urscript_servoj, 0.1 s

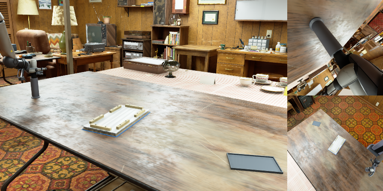R joints 129 -11 10 112 0 52 -102, 590 -53 142, 91 -37 -19, 29 89 -36, 81, tips 10 -16 101, 18 85 105, 4 89 105, -10 90 102. Torso joints 731. Base. Camera -271 -1397 438, 77 58 -27, 60 -80 1
servoj([2.2536, -0.1834, 0.1721, 1.9540, -0.0031, 0.9064, -1.7752])
rq_move(0)
set_thumb([0.010, -0.016, 0.101])
set_index([0.018, 0.085, 0.105])
set_middle([0.004, 0.089, 0.105])
set_ring([-0.010, 0.090, 0.102])
set_torso([0.731])
set_base([0.000, 0.000, 0.0000])

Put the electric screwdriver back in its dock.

servoj([2.2836, -0.1797, 0.2323, 2.0500, 0.0541, 0.9727, -1.8319])
set_thumb([0.011, -0.013, 0.102])
set_index([0.018, 0.089, 0.104])
set_middle([0.003, 0.089, 0.105])
